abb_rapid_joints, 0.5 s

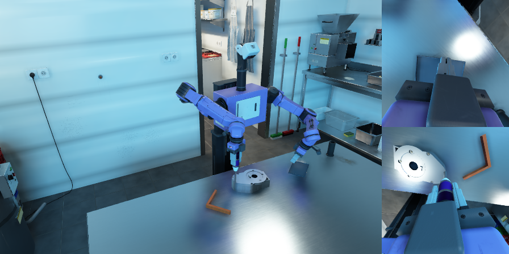R joints 163 48 11 117 -35 -76 36, 437 -328 198, 0 0 -100, 27 -96 0, 35. L joints 56 37 115 95 -51 -123 -55, 439 118 50, -35 -18 -92, -48 87 1, 2. Torso joints 699. Base. Camera 1367 -1051 964, -81 41 -43, 47 88 -5
T_ROB_R: MoveAbsJ [163.0,48.1,10.7,117.0,-35.4,-76.5,35.6], vmax, fine, tool0;
T_ROB_R: g_MoveTo 35.0;
T_ROB_L: MoveAbsJ [56.0,36.9,115.0,95.2,-50.6,-123.0,-54.5], vmax, fine, tool0;
T_ROB_L: g_MoveTo 1.6;
Set_torso [699.1];
Set_base [0.0,0.0,0.0];

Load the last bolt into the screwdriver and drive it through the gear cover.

T_ROB_R: MoveAbsJ [162.5,48.4,10.6,116.9,-35.7,-76.0,35.4], vmax, fine, tool0;
T_ROB_R: g_MoveTo 25.0;
T_ROB_L: MoveAbsJ [60.1,37.2,109.4,106.0,-70.8,-111.2,-5.4], vmax, fine, tool0;
T_ROB_L: g_MoveTo 0.0;
